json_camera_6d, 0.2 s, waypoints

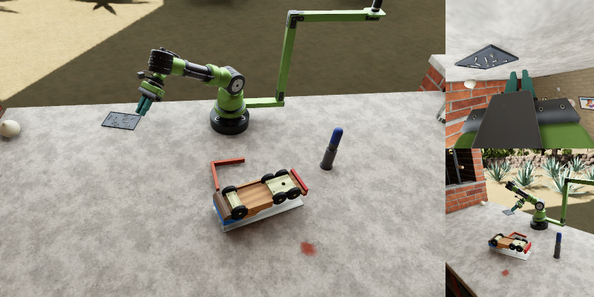R -345 -154 1350, -47 89 1, 82 44 -37, 12. Camera 1685, 1 -70 -71
{"arm": {"position": [-0.345, -0.154, 1.350], "rotation": [0.330, 0.160, 0.930, 0.821, 0.437, -0.367], "gripper": 0.012}}

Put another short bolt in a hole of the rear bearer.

{"arm": {"position": [-0.351, -0.180, 1.405], "rotation": [0.471, 0.271, 0.839, 0.629, 0.563, -0.535], "gripper": 0.012}}
